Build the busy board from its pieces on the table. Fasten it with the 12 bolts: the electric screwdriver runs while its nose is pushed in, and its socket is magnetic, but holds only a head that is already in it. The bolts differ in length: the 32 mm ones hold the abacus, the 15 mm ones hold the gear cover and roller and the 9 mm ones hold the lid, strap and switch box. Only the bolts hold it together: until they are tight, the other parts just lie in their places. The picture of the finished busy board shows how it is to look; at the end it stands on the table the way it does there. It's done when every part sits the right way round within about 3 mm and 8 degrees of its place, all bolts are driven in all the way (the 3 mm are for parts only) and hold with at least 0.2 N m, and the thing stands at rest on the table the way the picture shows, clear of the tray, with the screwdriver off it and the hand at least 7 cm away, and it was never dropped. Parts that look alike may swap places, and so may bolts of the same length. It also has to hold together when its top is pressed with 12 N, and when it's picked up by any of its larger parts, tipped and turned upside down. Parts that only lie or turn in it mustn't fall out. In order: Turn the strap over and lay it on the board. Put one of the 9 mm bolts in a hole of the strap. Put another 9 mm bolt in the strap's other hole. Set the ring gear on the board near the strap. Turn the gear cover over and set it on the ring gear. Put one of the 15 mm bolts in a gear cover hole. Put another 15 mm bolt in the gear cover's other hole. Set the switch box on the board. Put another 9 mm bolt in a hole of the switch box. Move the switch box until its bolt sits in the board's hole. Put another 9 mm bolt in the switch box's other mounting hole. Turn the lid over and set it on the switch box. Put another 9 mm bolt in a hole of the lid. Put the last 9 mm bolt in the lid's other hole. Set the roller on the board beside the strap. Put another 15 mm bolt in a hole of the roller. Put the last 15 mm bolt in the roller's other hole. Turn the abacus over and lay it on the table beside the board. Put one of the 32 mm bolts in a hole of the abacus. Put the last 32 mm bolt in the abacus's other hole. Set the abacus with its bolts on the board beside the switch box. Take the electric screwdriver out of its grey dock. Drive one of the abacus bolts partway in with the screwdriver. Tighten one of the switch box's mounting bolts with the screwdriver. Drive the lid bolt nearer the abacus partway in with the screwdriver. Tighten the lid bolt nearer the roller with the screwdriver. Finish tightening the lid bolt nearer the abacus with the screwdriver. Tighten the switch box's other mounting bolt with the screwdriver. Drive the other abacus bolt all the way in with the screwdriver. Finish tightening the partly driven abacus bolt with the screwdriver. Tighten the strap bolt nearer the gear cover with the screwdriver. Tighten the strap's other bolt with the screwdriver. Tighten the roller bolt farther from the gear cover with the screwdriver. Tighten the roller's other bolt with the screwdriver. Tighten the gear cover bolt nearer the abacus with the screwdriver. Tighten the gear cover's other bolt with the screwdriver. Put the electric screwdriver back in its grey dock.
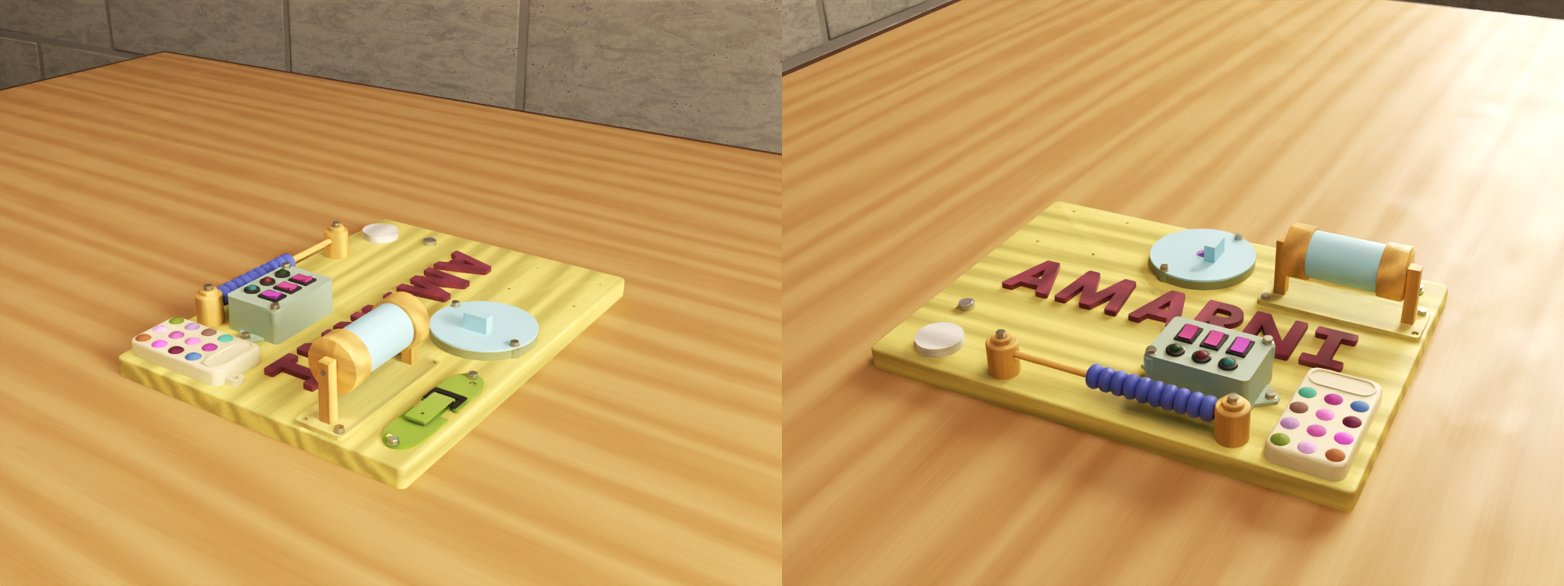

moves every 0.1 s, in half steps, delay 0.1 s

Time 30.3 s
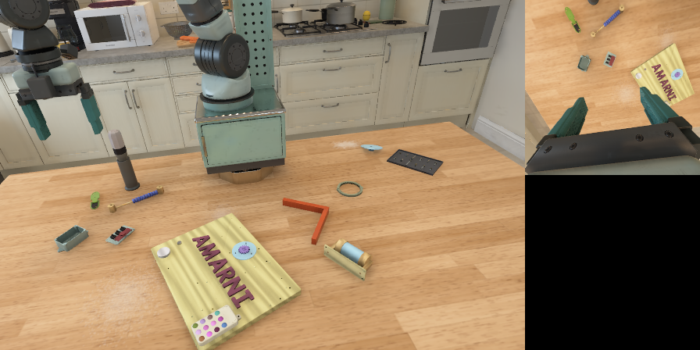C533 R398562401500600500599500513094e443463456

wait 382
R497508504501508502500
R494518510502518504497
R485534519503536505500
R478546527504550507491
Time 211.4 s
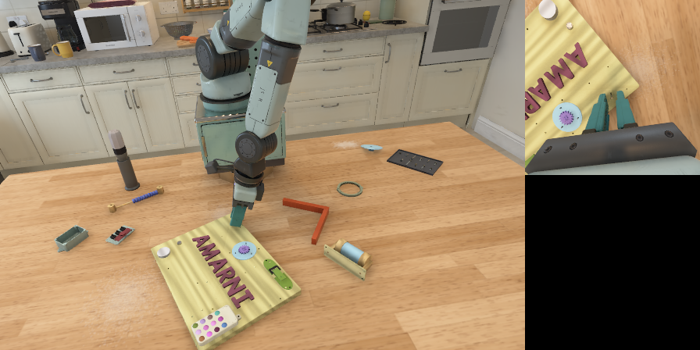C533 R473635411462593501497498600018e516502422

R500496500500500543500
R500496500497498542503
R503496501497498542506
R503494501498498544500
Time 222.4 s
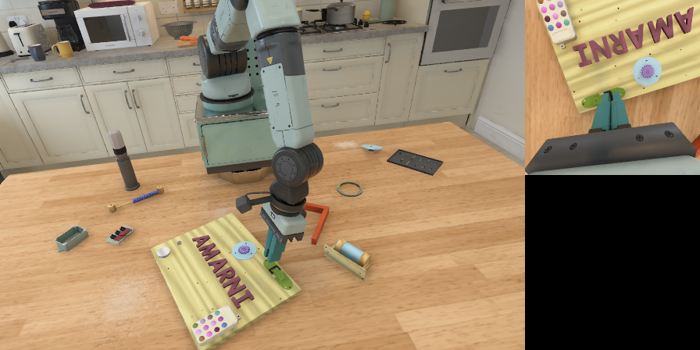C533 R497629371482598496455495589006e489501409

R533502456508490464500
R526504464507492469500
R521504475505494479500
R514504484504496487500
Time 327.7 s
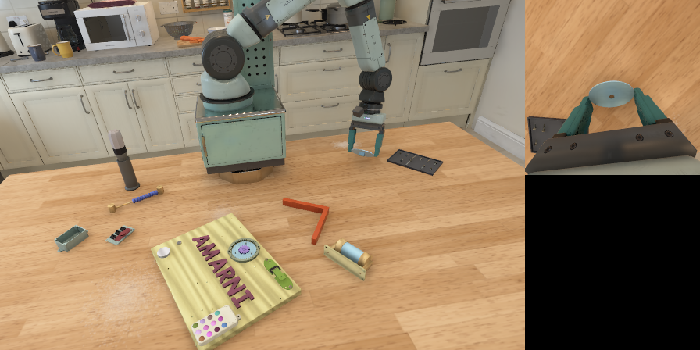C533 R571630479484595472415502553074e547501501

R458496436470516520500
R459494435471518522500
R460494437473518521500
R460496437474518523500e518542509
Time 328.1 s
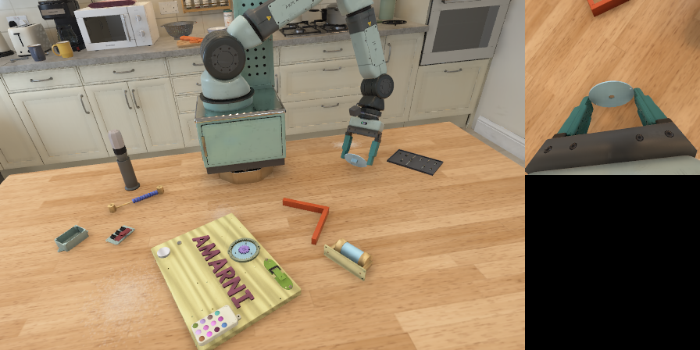C533 R563629465467584457422501563074e549507504

R459498438474518523500
R460498442476518524500
R460498440477520525500
R459500438477520525500
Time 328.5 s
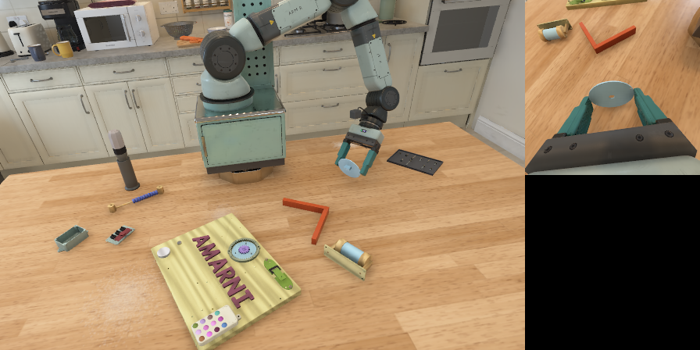C533 R554629453448568449431501572074e554518503

R458500441479518525500
R459500443480518526500
R461502448482518525500
R467506454485516524500
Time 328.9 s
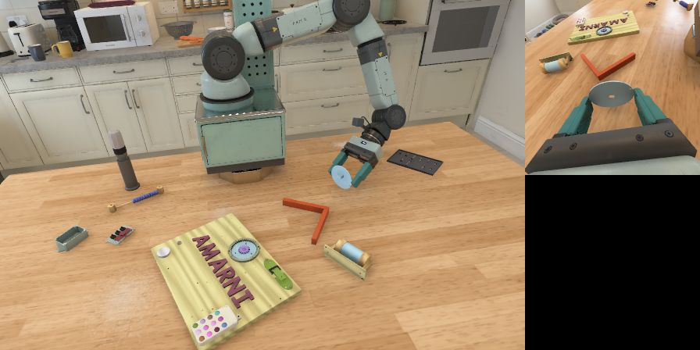C533 R546629441430549449441500581074e558530497

R475510466490512519500
R485518481492508511500
R496524493
R505524502
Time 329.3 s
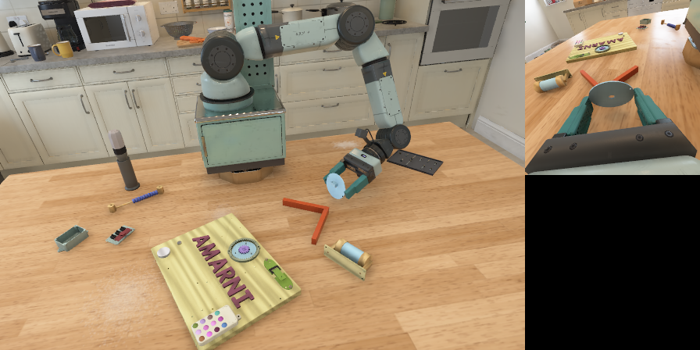C533 R541631435421537452448500585074e559539493

R514518509
R524512515
R527510517
R526512516
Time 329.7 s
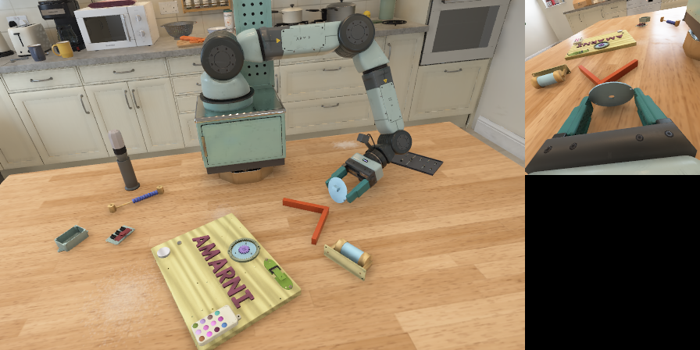C533 R545635437421537452448501585074e560543493

R519512510
R510506506
hold
R500500500
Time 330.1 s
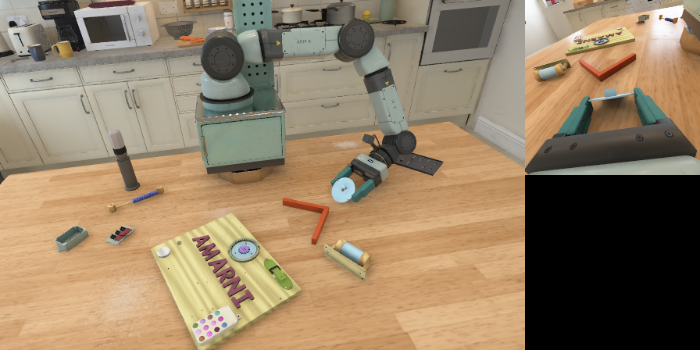C533 R548636439421537452448501585074e560545493

hold
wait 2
R500500500502500499500e500500504
R503502501505500493500
R504504503509500486500
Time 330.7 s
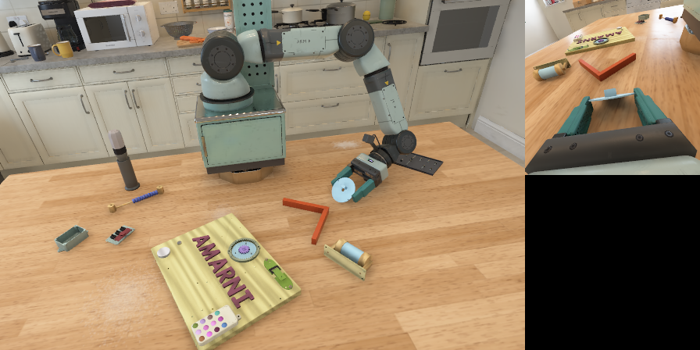C533 R548636439422540452448500585074e560544493

R506506503513500477500
R507506505516500471500
R506506503519500467500
R506506503522500468500
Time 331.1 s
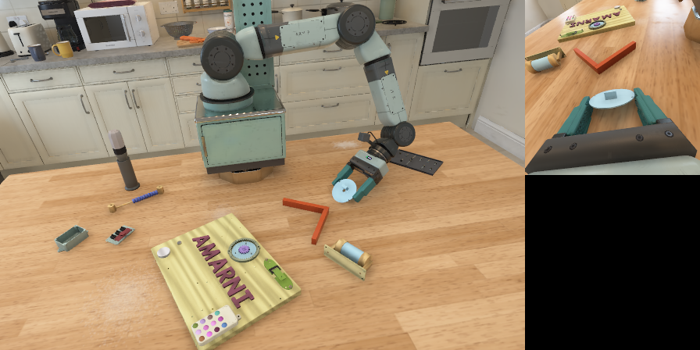C533 R549638440431558457448501585074e559533491

R506506503522500468500
R506504503518500470500
R505504504513500477500
R504502503508500485500
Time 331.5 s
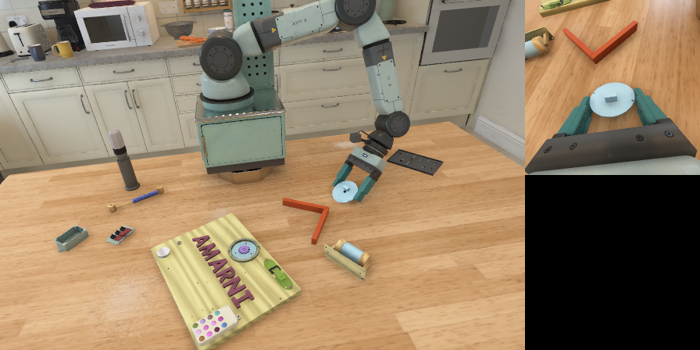C533 R551639440445576466448500585074e556521485

R501502502505500493500
hold
R500500500
hold
